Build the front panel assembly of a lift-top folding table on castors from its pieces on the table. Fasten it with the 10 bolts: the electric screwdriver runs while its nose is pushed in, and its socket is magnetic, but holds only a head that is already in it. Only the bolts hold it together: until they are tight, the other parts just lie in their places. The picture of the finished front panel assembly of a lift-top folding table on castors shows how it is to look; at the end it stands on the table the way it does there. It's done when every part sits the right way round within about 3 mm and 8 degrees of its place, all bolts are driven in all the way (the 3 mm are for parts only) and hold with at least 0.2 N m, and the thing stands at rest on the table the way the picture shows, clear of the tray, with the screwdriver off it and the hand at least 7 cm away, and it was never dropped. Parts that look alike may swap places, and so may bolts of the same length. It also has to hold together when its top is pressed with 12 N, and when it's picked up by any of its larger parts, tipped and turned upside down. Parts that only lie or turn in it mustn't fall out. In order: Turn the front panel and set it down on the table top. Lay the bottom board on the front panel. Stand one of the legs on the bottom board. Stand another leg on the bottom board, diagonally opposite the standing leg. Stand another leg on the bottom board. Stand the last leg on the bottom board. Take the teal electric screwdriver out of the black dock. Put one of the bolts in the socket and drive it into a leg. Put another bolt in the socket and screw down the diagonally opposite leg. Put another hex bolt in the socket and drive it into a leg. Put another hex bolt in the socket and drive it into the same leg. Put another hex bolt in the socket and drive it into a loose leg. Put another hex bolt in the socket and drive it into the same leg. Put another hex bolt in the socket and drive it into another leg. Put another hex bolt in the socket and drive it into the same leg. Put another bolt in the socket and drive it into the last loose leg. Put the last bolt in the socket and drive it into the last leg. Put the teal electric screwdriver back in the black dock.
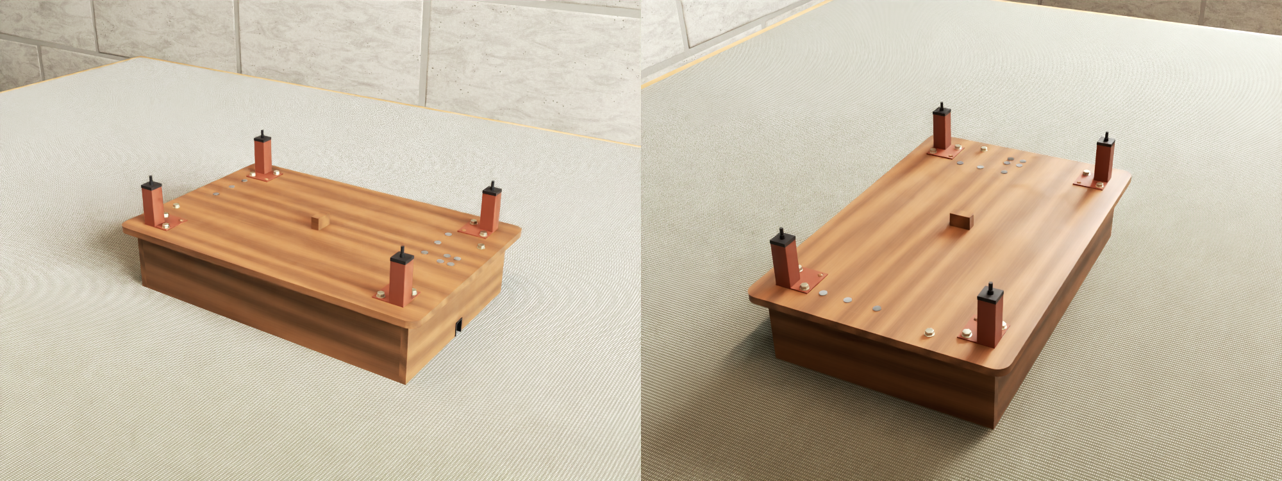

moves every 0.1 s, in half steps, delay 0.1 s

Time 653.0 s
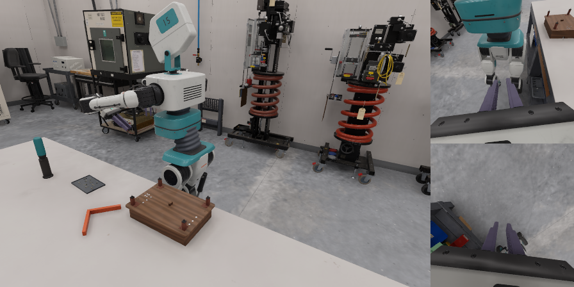C524 R374644703501600500597499523023e447562704 L369635600574564480475500403023e344583544

L480496478499498508500e492474477
L467492463497496510500
L454488450497494514500
L443484436497492518500e493466434
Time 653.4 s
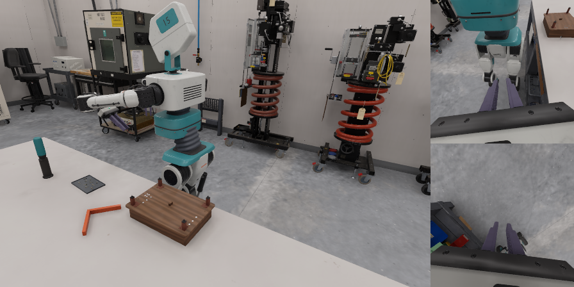C524 R374644703501600499597500523023e447562704 L365634596571567481476498403023e342579539

L436482429498490522540
L434482425496490522540
L434482425496490522540
L432482427498490522540
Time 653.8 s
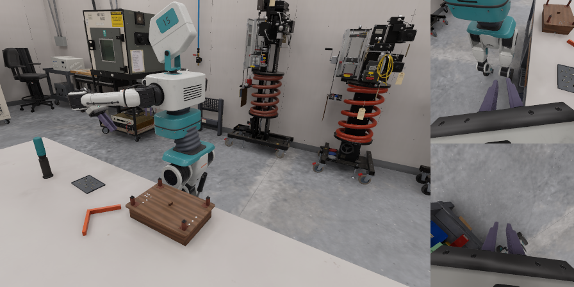C524 R374644703501600499597500523023e447562704 L351631581561578485484493402033e342572523

L432482427498490522521
L432484427498490522500
L432484427498490522500e516476449
L434482427498490520500
